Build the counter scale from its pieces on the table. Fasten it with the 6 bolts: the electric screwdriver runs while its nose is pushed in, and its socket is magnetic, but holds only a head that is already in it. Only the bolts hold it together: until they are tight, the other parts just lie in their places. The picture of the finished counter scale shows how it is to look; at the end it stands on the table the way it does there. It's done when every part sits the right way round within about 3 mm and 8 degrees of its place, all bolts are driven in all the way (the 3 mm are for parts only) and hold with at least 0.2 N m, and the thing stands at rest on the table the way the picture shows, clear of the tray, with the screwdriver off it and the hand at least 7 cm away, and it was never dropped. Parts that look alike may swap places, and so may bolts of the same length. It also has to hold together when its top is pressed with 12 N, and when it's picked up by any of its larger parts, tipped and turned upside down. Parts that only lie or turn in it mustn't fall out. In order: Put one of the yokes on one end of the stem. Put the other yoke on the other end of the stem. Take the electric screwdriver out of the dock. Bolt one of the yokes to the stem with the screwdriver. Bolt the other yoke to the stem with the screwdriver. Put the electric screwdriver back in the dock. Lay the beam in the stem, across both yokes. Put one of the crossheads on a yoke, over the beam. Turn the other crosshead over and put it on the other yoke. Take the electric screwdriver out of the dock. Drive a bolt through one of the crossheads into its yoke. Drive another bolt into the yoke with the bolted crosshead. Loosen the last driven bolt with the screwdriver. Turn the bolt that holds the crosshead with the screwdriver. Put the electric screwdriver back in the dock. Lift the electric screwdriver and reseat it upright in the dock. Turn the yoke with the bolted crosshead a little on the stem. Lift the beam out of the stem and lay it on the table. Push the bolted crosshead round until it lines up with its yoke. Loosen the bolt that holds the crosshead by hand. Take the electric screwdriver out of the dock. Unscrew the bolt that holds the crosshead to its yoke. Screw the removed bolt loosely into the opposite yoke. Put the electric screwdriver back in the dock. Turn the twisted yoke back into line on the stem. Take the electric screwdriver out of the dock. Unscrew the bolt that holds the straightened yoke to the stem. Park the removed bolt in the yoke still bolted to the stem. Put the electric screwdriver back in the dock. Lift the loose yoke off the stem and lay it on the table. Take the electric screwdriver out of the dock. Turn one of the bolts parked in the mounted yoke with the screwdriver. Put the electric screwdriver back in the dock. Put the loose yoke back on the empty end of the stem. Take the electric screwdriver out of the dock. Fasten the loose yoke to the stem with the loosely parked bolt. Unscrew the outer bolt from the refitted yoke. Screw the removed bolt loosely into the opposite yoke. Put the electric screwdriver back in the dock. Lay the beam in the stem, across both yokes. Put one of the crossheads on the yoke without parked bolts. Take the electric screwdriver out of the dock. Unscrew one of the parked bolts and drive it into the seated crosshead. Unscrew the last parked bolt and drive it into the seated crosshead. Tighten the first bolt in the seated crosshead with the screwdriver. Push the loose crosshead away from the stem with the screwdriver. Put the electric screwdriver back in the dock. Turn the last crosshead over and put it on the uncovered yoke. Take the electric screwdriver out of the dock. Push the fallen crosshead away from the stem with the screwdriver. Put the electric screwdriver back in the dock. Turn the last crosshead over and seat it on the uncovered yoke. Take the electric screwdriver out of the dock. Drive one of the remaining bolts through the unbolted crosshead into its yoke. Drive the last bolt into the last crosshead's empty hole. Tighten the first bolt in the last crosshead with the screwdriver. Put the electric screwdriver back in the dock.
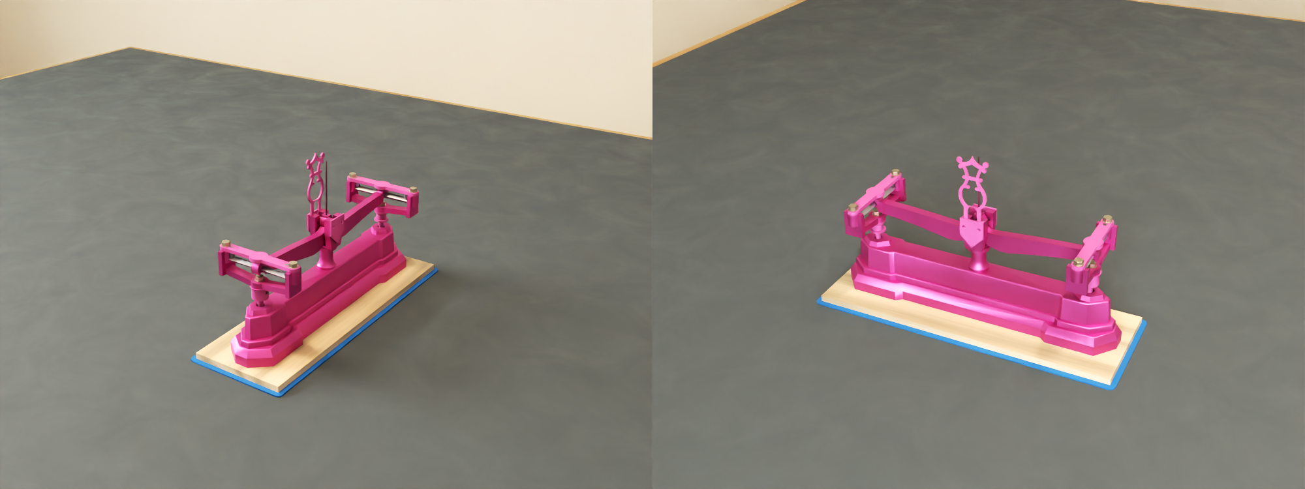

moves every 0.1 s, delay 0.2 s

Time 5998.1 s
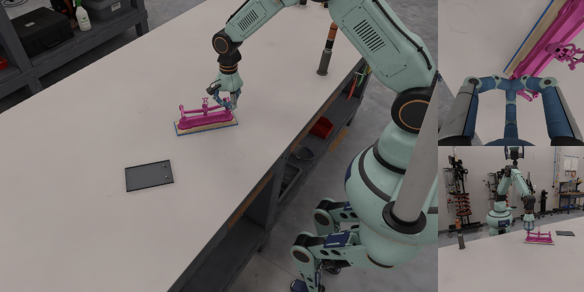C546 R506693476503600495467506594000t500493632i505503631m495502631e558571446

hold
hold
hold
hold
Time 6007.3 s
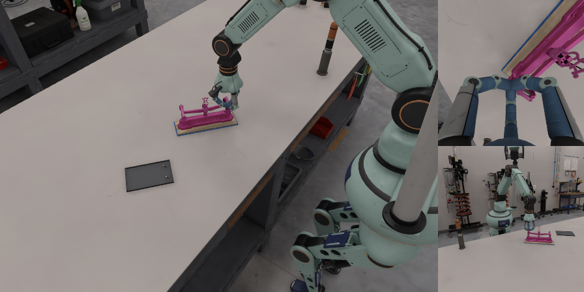C546 R506693477503600499456502590000t500493632i505503631m495502631e558571445

R500501501500496500500
R500501501500497500500
R500500501500497500500
R500500501500497500500
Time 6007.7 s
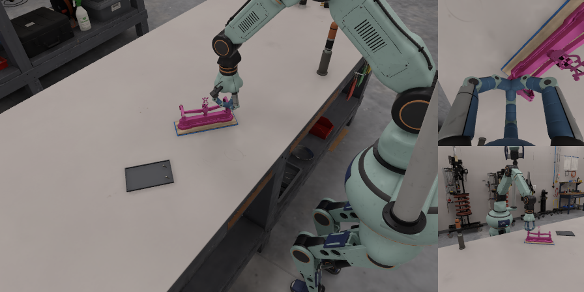C546 R506693477503600500451502587000t500493632i505503631m495502631e558571445

hold
hold
hold
hold
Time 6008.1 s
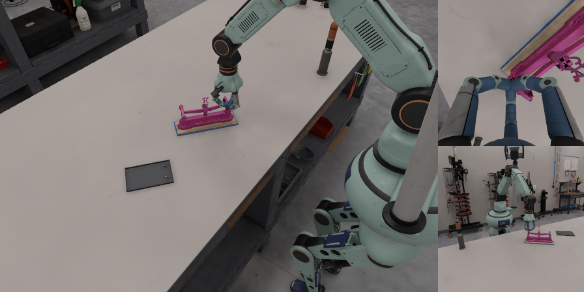C546 R506693477503600500448502585000t500493632i505503631m495502631e558571445

hold
hold
hold
hold
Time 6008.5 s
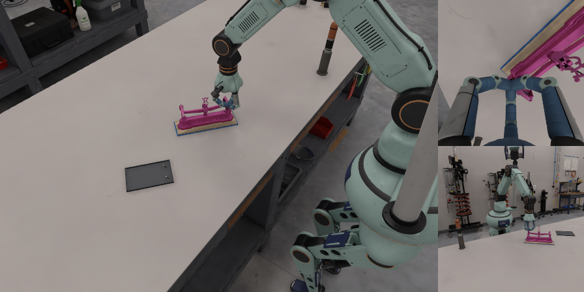C546 R506693477503600500448502585000t500493632i505503631m495502631e558571445

hold
hold
hold
hold
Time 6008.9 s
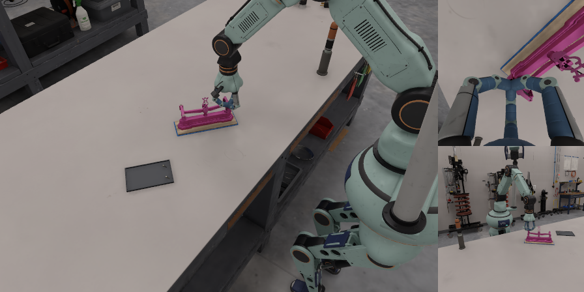C546 R506693477503600500448502585000t500493632i505503631m495502631e558571445

hold
hold
hold
hold
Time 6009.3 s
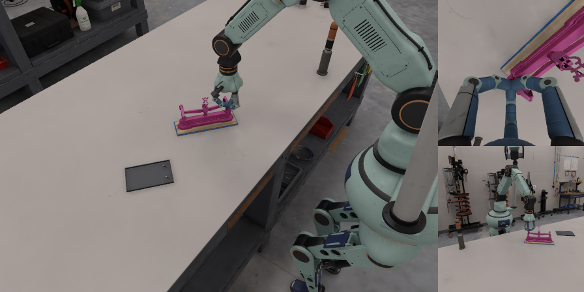C546 R506693477503600500448502585000t500493632i505503631m495502631e558571445

hold
hold
hold
hold
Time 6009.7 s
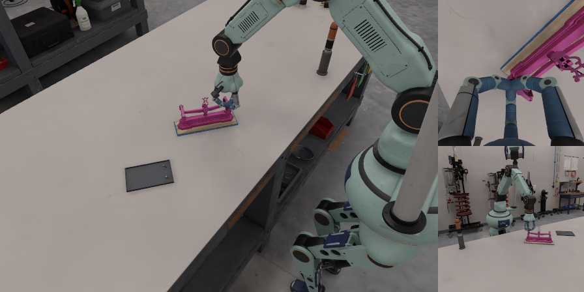C546 R506693477503600500448502585000t500493632i505503631m495502631e558571445

hold
hold
hold
hold
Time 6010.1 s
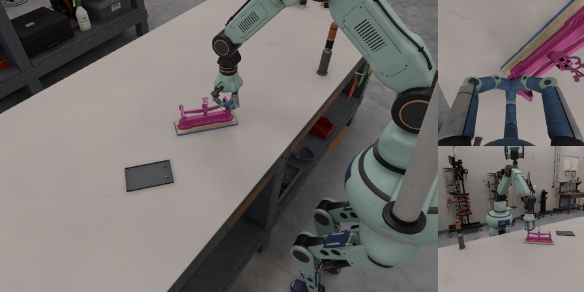C546 R506693477503600500448502585000t500493632i505503631m495502631e558571445

hold
hold
hold
hold
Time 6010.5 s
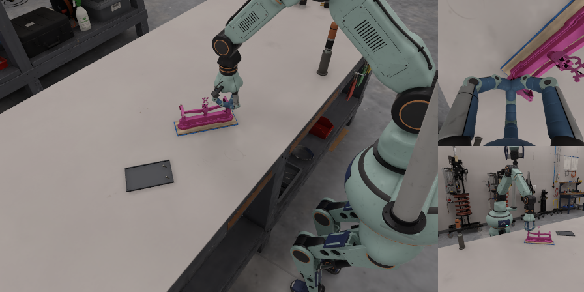C546 R506693477503600500448502585000t500493632i505503631m495502631e558571445

hold
hold
hold
hold
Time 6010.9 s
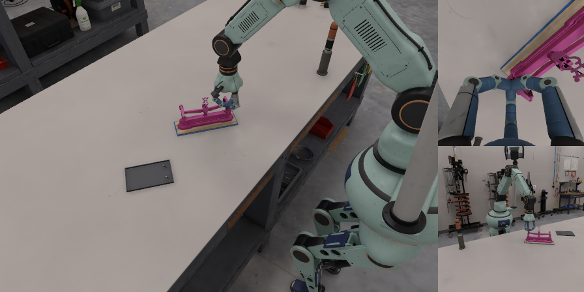C546 R506693477503600500448502585000t500493632i505503631m495502631e558571445

hold
hold
hold
hold
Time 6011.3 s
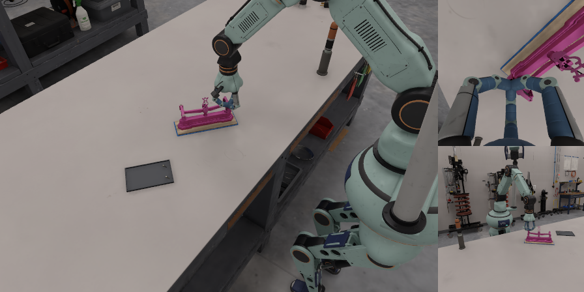C546 R506693477503600500448502585000t500493632i505503631m495502631e558571445

hold
hold
hold
hold
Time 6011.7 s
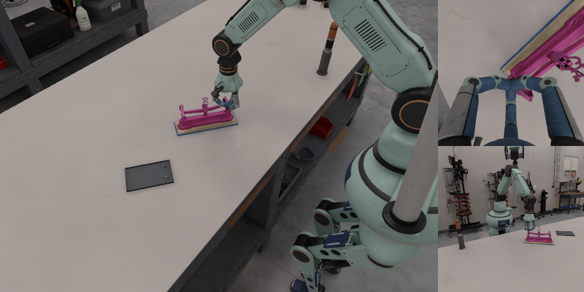C546 R506693477503600500448502585000t500493632i505503631m495502631e558571445

hold
hold
hold
Ri497497498
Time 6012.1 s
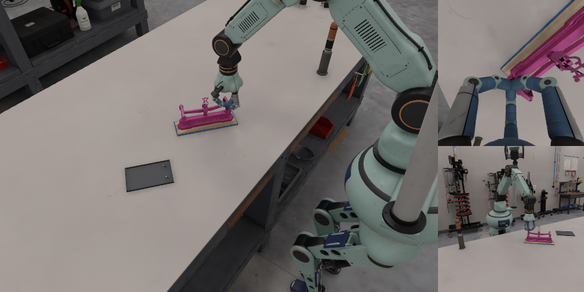C546 R506693477503600500448502585000t500493632i505503631m495502631e558571445

hold
hold
hold
hold
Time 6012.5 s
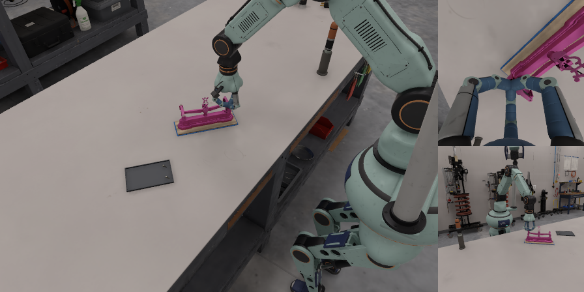C546 R506693477503600500448502585000t500493632i505503631m495502631e558571445

hold
hold
hold
hold
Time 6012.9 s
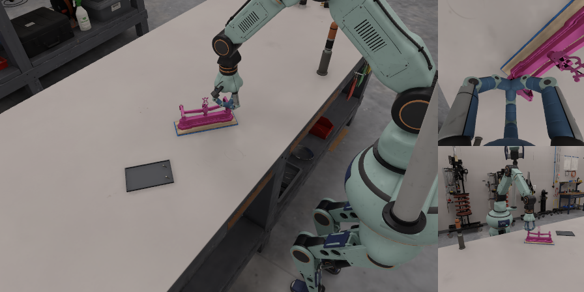C546 R506693477503600500448502585000t500493632i505503631m495502631e558571445

hold
hold
hold
hold
